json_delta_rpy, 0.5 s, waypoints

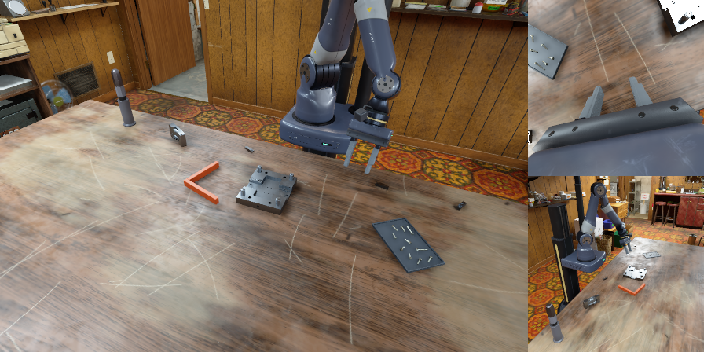R 358 213 835, 40 -9 -91, -13 -99 4, 49. Base. Camera 1108 249 1318, -74 -32 -60, -41 91 2

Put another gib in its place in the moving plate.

{"arm": {"position": {"x": -26.9, "y": 52.5, "z": -16.9}, "rotation": {"roll": -0.5, "pitch": -13.2, "yaw": -1.5}}}
